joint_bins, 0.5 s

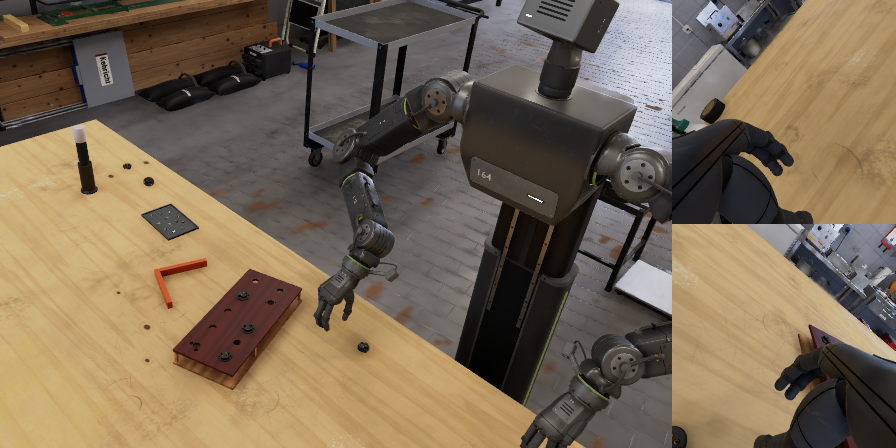R joints 1 49 -47 121 -5 -65 75, 387 -201 831, 6 4 -100, 98 -16 6, 42, tips 13 12 105, 20 67 105, 5 66 105, -8 34 56, -17 33 50. L joints 18 78 -53 123 30 -40 50, 404 292 902, 0 0 -100, -97 26 0, 42, tips 12 -12 104, 20 -67 106, 5 -67 105, -8 -34 55, -17 -33 50. Torso joints 817. Base. Camera 1167 432 1787, -63 -53 -57, -68 73 8

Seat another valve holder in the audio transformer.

111 92 121 125 93 87 136 134 128 128 128 128 128 128 128 128 128 128 128 128 128 128 128 128 128 128 128 128 128 128 133 128 128 128 128 128 128 128 128 128 128 128 128 128 128 128 128 128 128 128
